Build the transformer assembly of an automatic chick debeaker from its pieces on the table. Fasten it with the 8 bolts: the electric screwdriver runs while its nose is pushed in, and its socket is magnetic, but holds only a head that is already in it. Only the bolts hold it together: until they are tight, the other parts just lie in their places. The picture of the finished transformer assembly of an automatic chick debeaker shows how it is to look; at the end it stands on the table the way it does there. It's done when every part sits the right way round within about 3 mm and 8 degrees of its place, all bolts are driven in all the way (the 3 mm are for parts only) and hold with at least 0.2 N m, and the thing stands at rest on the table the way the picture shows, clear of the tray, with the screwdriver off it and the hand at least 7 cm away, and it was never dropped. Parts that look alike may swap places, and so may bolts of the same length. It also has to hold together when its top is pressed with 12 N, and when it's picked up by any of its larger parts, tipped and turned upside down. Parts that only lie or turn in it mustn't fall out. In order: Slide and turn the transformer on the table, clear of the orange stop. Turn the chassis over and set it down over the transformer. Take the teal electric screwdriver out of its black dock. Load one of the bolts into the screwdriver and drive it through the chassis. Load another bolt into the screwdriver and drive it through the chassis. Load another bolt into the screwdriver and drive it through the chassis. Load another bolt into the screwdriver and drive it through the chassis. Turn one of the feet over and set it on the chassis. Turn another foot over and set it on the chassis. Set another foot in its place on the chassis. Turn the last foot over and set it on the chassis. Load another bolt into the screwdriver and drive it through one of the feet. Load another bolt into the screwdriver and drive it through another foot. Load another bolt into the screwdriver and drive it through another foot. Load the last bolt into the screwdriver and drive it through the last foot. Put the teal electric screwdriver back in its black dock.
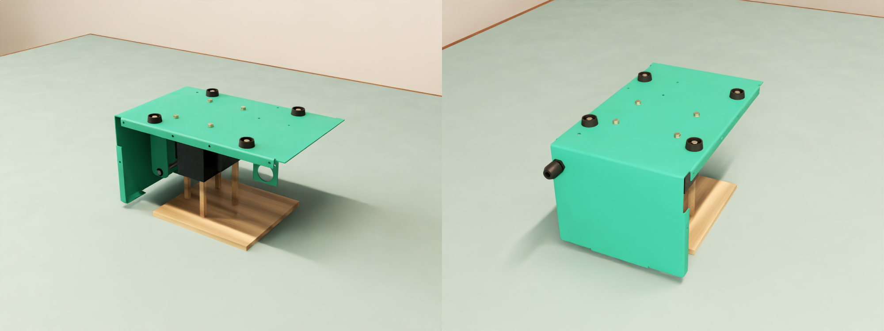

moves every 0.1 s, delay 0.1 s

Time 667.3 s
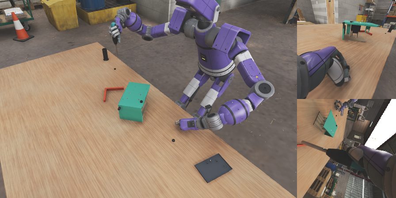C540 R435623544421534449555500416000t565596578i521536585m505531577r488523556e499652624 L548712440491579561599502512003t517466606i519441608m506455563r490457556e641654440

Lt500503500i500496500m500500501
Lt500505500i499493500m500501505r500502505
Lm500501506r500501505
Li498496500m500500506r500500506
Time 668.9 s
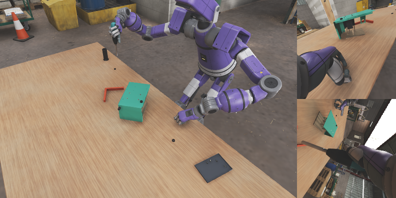C540 R435623544421534449555500416000t565596578i521536585m505531577r488523556e499652624 L548711444494596528599502512005t518468606i519440608m506456574r490460566e645645438

L501500496488500499500t500497500i500505500
L501499495488500499500t501496500i501505499
L501499494488500499500t500496500i501505499
L501499494490500499500
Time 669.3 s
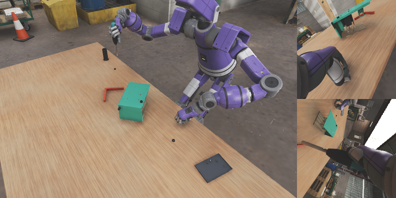C540 R435623544421534449555500416000t565596578i521536585m505531577r488523556e499652624 L548711442496599509599503511000t517465606i519446608m506456574r490460566e646644438

L501500495494500499500t500498498i500503498
L500500495t500497498i500504498m500500499r500500498
L500500496t501496498i501505498m500500497r500500497
L500500502i501504498
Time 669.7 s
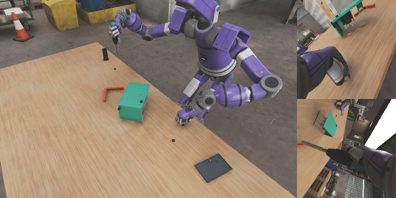C540 R435623544421534449555500416000t565596578i521536585m505531577r488523556e499652624 L548710439497600499599503511000t518462605i519450607m506456574r490460566e646644438

Lt501495498i501505498m500500497r500500498
Lt501493497i501505497
Lm500500498r500499498
Lt501492496i501506496
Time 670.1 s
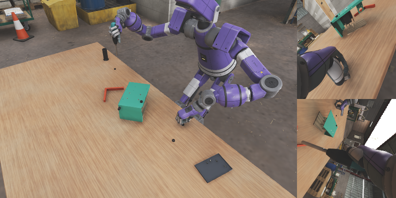C540 R435623544421534449555500416000t565596578i521536585m505531577r488523556e499652624 L548710439497600499599503511000t518462606i520451607m506456570r490460563e646645438

Lt501492496
Lt501491496i500507496m500500499
Lt502491495i502508495r500500499
Lt502490495m500500499
Lt502489494i502509494
Lm500500499
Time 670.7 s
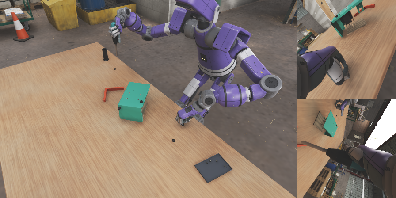C540 R435623544421534449555500416000t565596578i521536585m505531577r488523556e499652624 L548710439497600500599503511000t517460606i520451607m507456568r490459560e646645438

Lt502488493i502510493r500500499
Lm500500499
Lt502487492i502511492
Lt502486492m500500499
Li502512491r500499499
Lt502485491
Li503513490m500500499
Lt503484490
Li503514489r500500499
Lt503483489m500499499
Li503515489
Lt503482488i503515488
Li504516487m500500499r500500499
hold
Lt504481487
Lt504481486i504517486m500500499
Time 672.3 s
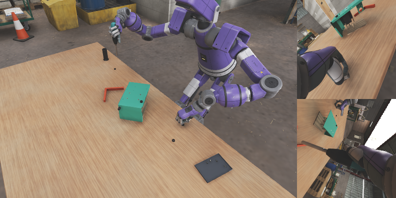C540 R435623544421534449555500416000t565596578i521536585m505531577r488523556e499652624 L548710439497600500599503511000t517460606i520451607m507455564r490458557e646645438

Lt504480486r500499500
Lt504480485i504518485r500499499
hold
hold
hold
hold
Lt504480486
hold
Li504517486
Lt504481486
hold
Lt504480486
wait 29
L501499500t504481486
L501493498t503486490i503512490m500500502r500501502
L501487496t502492496i501504496m500501505r500501505
L502487491t501504500i499492500m499501509r500503509
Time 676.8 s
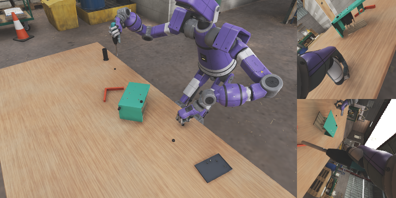C540 R435623544421534449555500416000t565596578i521536585m505531577r488523556e499652624 L548708439497600500599503511000t517460606i520450607m507455564r490457557e646644438

L502489485t500501501i499496501r500502508
L502490482t500507501i499492501m500500505
L502491483t500511501i499489501
L501494490t500511501i499489500m500500502
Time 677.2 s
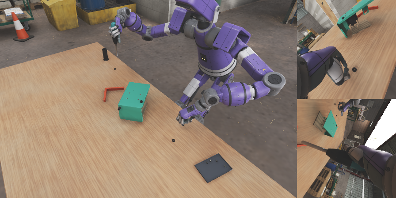C540 R435623544421534449555500416000t565596578i521536585m505531577r488523556e499652624 L549704432497600500599503511000t517463606i519443608m506456573r490460566e647640437

L500498496
Lt500503500i499497500
hold
hold
hold
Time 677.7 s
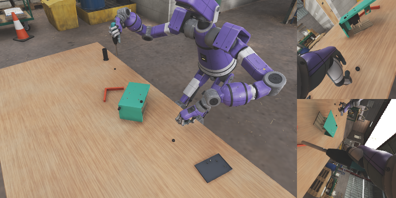C540 R435623544421534449555500416000t565596578i521536585m505531577r488523556e499652624 L549703431497600500599503511013t518473607i517433608m506457574r490460566e647639437

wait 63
L500502502
L499509508
L498516514
L497519513
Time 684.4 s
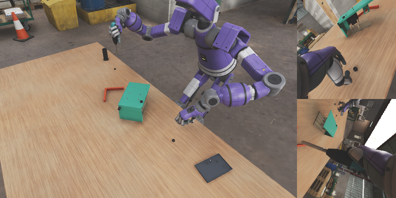C540 R435623544421534449555500416000t565596578i521536585m505531577r488523556e499652624 L549705433497600500599503511013t518473607i517433608m506457574r490460566e647640437

L498518509
L499516506
L501512502
hold
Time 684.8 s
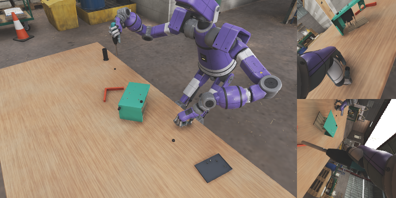C540 R435623544421534449555500416000t565596578i521536585m505531577r488523556e499652624 L548713437497600500599503511013t518473607i517433608m506457574r490460566e645645438

L500501500
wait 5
Lt500496500i501504500
Lt500495500i501505500
hold
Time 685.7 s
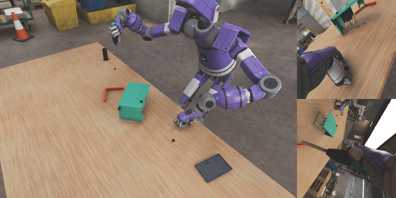C540 R435623544421534449555500416000t565596578i521536585m505531577r488523556e499652624 L548713437497600499599503511010t517471606i518435608m506457574r490460566e645646438

Li500505500
Li500505500
Lt500499500i500505500
Lt500501500i500501500
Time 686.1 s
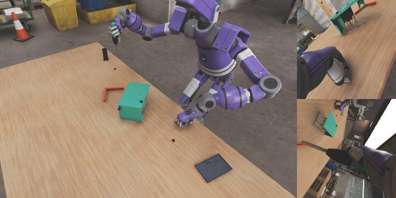C540 R435623544421534449555500416000t565596578i521536585m505531577r488523556e499652624 L548713437497600499599503511004t517468606i518440608m506457574r490460566e645646438

L501501500t500499499i500502499m500500499r500500499
Lt501496498i501504498m500500497r500500497
Lt501494497i501506497
Lm500500497r500500497
Lt500494498i501507497m500500497r500500497
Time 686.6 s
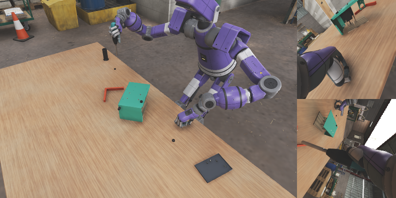C540 R435623544421534449555500416000t565596578i521536585m505531577r488523556e499652624 L548713437497600499599503511004t518467606i518441608m506457572r490460563e645646438

Lm500500497
Lt500494497m500500497r500500497
Lm500500497r500499497
Lm500500497
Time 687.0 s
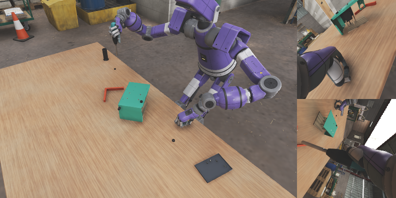C540 R435623544421534449555500416000t565596578i521536585m505531577r488523556e499652624 L548713437497600500599503511003t518467606i518441608m506456569r490460561e645646438

Lm500500497r500499498
Lm500500497r500499498
Lm500499498
L500500500m500499498r500499499
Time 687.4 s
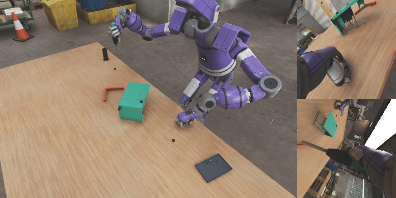C540 R435623544421534449555500416000t565596578i521536585m505531577r488523556e499652624 L548713437497600500599503511003t518467606i518441608m506456565r490458557e645646438

L500493500m500499499r500499499
L499485502
L493480506i502508496
L485479511
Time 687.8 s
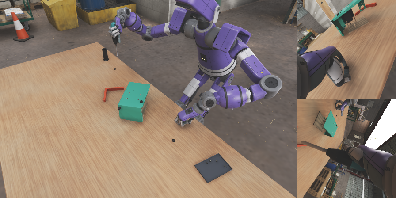C540 R435623544421534449555500416000t565596578i521536585m505531577r488523556e499652624 L548710437497600500599503511004t518467606i518441608m506455563r490457556e646644438

L477479516
L472480520
L470480521
L470479521e467514497
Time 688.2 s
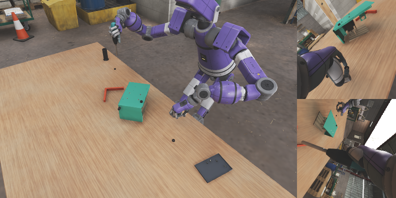C540 R435623544421534449555500416000t565596578i521536585m505531577r488523556e499652624 L539701444497600500599503511004t518467606i519441608m506455563r490457556e639649437

L471479522t501494497
L472480523
L472481523
L471481523
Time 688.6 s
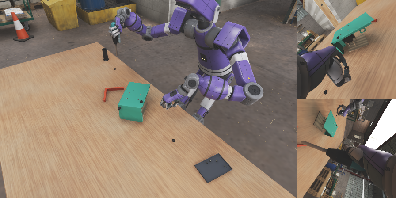C540 R435623544421534449555500416000t565596578i521536585m505531577r488523556e499652624 L526692454497600500599503511004t518467606i519441608m506455563r490457556e623655436

L471481523
L472482521
L471482522
L470481523e458496507
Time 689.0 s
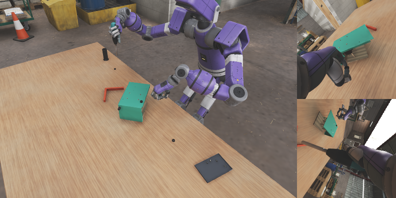C540 R435623544421534449555500416000t565596578i521536585m505531577r488523556e499652624 L513684463497600500599503511004t518467606i519441608m506455563r490457556e606658438

L471480524
L472480524
L477488520
L481495515
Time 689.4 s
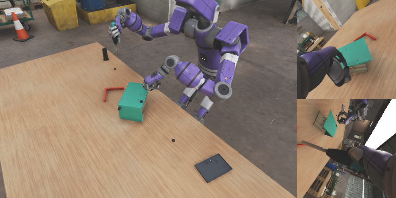C540 R435623544421534449555500416000t565596578i521536585m505531577r488523556e499652624 L501676474497600500599503511004t518467606i519441608m506455563r490457556e588656442

L490499507
hold
hold
hold
hold
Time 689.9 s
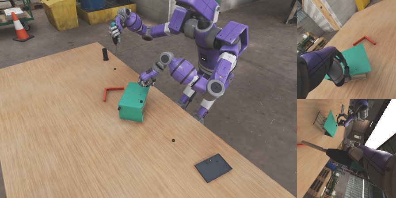C540 R435623544421534449555500416000t565596578i521536585m505531577r488523556e499652624 L496674478497600500599503511004t518467606i519441608m506455563r490457556e581655445

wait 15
L500500501
L500504504
L499509509i500507496
L499513511
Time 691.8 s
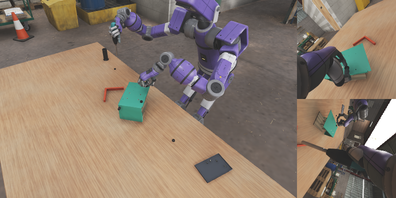C540 R435623544421534449555500416000t565596578i521536585m505531577r488523556e499652624 L496675479497600500599503511004t518467606i519441608m506455563r490457556e581656445

L499514510
L500513506
L501511502
L501508500
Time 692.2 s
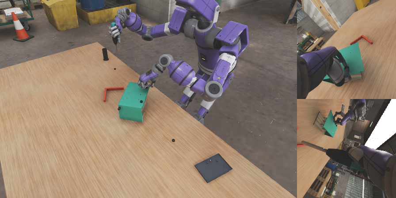C540 R435623544421534449555500416000t565596578i521536585m505531577r488523556e499652624 L495681483497600500599503511004t518467606i518441608m506455563r490457556e581659448

hold
hold
hold
hold
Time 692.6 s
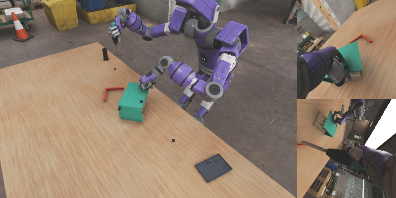C540 R435623544421534449555500416000t565596578i521536585m505531577r488523556e499652624 L495683483497600500599503511004t518467606i518441608m506455563r490457556e582660448

hold
hold
hold
hold
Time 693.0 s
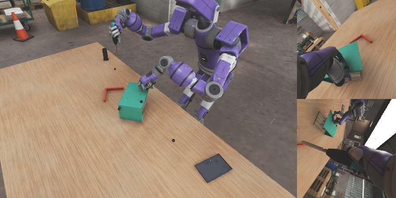C540 R435623544421534449555500416000t565596578i521536585m505531577r488523556e499652624 L495683483497600500599503511004t518467606i518441608m506455563r490457556e582660448

L500501500
L500502500
hold
hold
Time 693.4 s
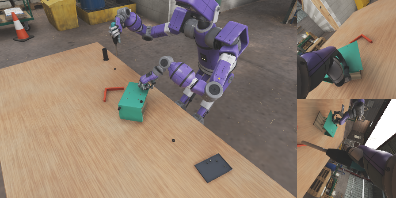C540 R435623544421534449555500416000t565596578i521536585m505531577r488523556e499652624 L495683483497600500599503511004t518467606i518441608m506455563r490457556e582660448

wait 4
Lt500495497i501506497
L501501500t500498499i500502499
L501500500t500501500i500499500
Lt500502500i500499500
Lt500503501i500498500
Lt500503500i500498500
Lt500505500i499494500m500500501r500500501
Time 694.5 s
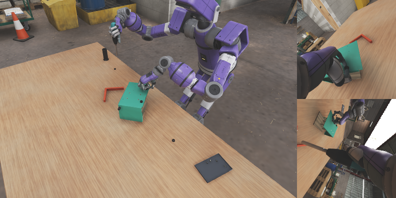C540 R435623544421534449555500416000t565596578i521536585m505531577r488523556e499652624 L496683483497600500599503511007t518469607i518439608m506455563r490457556e582660448

Lt499503500m500501505r500501505
Lm500502507
Lm500502508r500501505
Lm500500506r500501505
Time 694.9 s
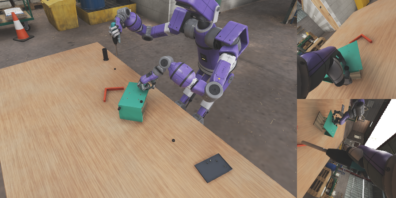C540 R435623544421534449555500416000t565596578i521536585m505531577r488523556e499652624 L496683483497600500599503511012t517473607i517434608m506457568r490458560e582660448

Lm500499504r500501505
Lr500501504
L500494499
L500486498m500500501
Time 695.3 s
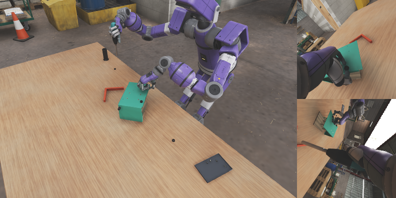C540 R435623544421534449555500416000t565596578i521536585m505531577r488523556e499652624 L496683483497600500599503511013t517473607i517434608m506456573r490459566e582660448

L500481493
L501480487e500486491
L501486488
L501493494
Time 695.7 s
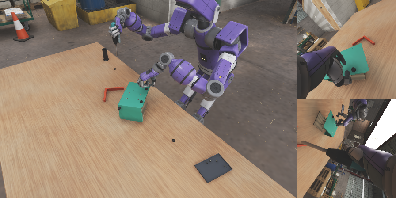C540 R435623544421534449555500416000t565596578i521536585m505531577r488523556e499652624 L496675479497600499599503511013t517473607i517434608m506457574r490459566e581656446

hold
hold
hold
hold
hold
hold
hold
hold
hold
hold
hold
hold
L500500500
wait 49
B502501500
B511505500
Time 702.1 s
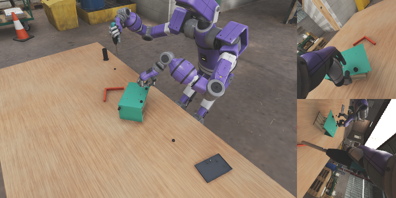C540 R435623544421534449555500416000t565596578i521536585m505531577r488523556e499652624 L496674478497600500599503511013t517473607i517434608m506457574r490459566e581655445

B522509500
B525510500
B518507500
hold
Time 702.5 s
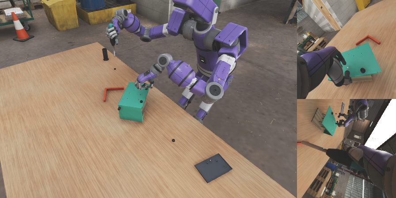C540 R430624537421534449555500416000t565596578i521536585m505531577r488523556e495652617 L491674471497600500599503511013t517473607i517434608m506457574r490459566e577655438

hold
hold
hold
hold
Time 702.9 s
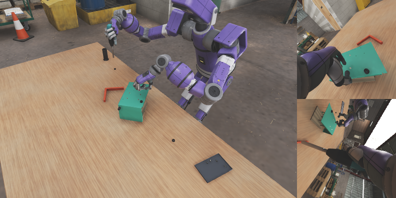C540 R430623536421534449555500416000t565596578i521536585m505531577r488523556e494652616 L491674470497600499599503511013t517473607i517434608m506457574r490459566e576655436

hold
hold
hold
hold
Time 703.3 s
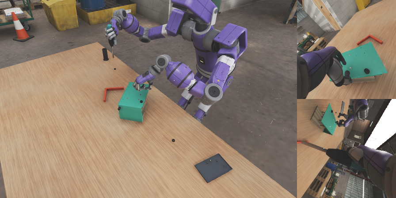C540 R430623536421534449555500416000t565596578i521536585m505531577r488523556e494652616 L491674470497600500599503511013t517473607i517434608m506457574r490459566e576655436

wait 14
L501500501
L512496508
L526492516
L532495510
L533501497
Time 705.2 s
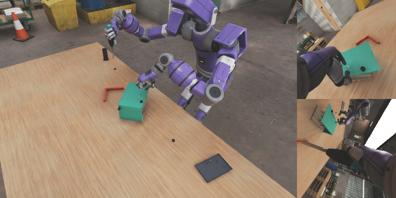C540 R430623536421534449555500416000t565596578i521536585m505531577r488523556e494652616 L496672473497600500599503512013t517473607i517434608m506457574r490459566e578656436

L527508481
L519513470
L514515465
L514515463
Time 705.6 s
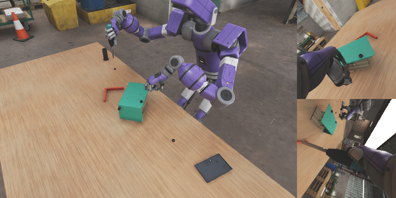C540 R430623536421534449555500416000t565596578i521536585m505531577r488523556e494652616 L507675466497600499599503511013t517473607i517434608m506457574r490459566e591657431

L514515463
L514516463e534493493
L515516464
L515516463
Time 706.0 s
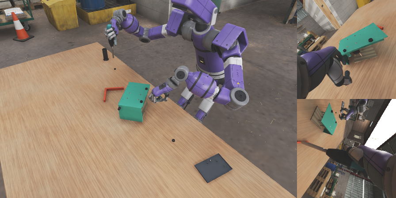C540 R430623536421534449555500416000t565596578i521536585m505531577r488523556e494652616 L513682450497600500599503511013t517473607i517434608m506457574r490459566e607655427

L515515463
L514515464
L514515464
L514515464
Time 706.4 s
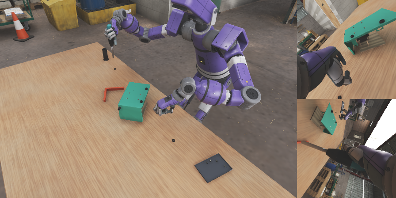C540 R430623536421534449555500416000t565596578i521536585m505531577r488523556e494652616 L520689434497600500599503511013t517473607i517434608m506457574r490459566e618652426

L514515464
L514515464
L514514465
L515515464
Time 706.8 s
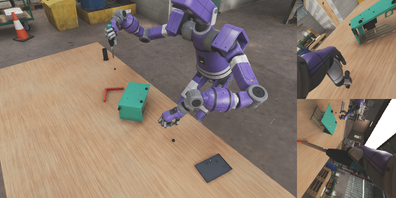C540 R430623536421534449555500416000t565596578i521536585m505531577r488523556e494652616 L525696418497600500599503511013t517473607i517434608m506457574r490459566e625650427

L514514468
L513513472
L509508482
L504503493
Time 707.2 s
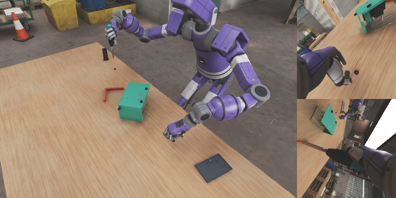C540 R430623536421534449555500416000t565596578i521536585m505531577r488523556e494652616 L531702404497600500599503511013t517473607i517434608m506457574r490459566e627650427

hold
hold
hold
hold
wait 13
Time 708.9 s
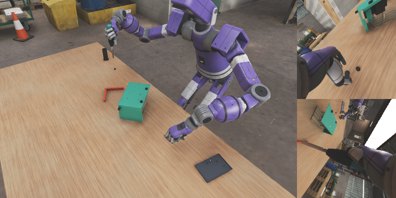C540 R430623536421534449555500416000t565596578i521536585m505531577r488523556e494652616 L532702402497600500599503511013t517473607i517434608m506457574r490459566e628650427

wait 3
L500502502
L499509508
L498516514
L498519514e500504502
L499518511
